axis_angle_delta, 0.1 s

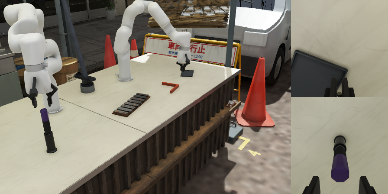R 435 -587 257, 0 0 -100, -68 -73 0, 54. L 397 639 65, -4 -7 -100, -63 -77 7, 6. Camera 1492 -1142 757, -58 70 -41, 78 63 -3

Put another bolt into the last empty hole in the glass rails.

right position: 0.0 0.0 0.0
left position: 0.4 -5.3 0.1; rotation: -0.60 0.27 -0.75 11.3; gripper: 0.0
